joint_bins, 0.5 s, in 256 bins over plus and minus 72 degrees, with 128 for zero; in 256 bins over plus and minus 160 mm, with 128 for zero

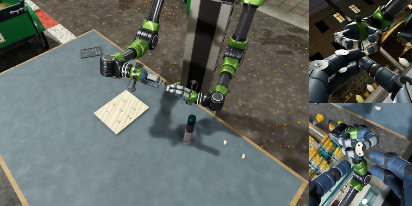R joints 2 31 77 92 -101 138, 570 -31 281, -43 70 -57, -27 -71 -65, 26, tips 0 -22 146, 12 21 147, -12 21 147. L joints 1 1 88 87 -81 -64, 545 20 240, 43 -73 53, -24 -66 -71, 0, tips 0 6 144, 12 -6 146, -12 -7 145. Torso joints 611. Base. Camera 1196 257 992, -56 -28 -78, -44 90 0

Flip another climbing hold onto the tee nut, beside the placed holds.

128 128 128 128 128 128 53 128 128 128 128 128 128 128 128 128 127 129 127 131 128 128 0 128 128 128 128 128 128 128 128 128 128 128 128 128
